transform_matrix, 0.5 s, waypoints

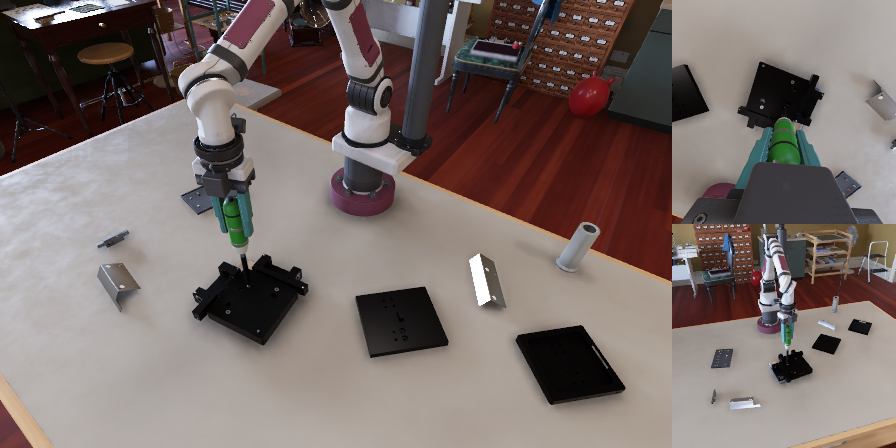R 407 1 192, 1 -1 -100, 42 -91 1, 31. Camera 693 424 652, -59 -43 -68, -60 80 1
matrix: 0.906 0.423 0.006 0.407 0.423 -0.906 -0.008 0.001 0.002 0.009 -1.000 0.192; gripper: 0.031

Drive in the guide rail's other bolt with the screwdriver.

matrix: 0.906 0.423 0.006 0.407 0.423 -0.906 -0.007 0.002 0.002 0.009 -1.000 0.183; gripper: 0.000
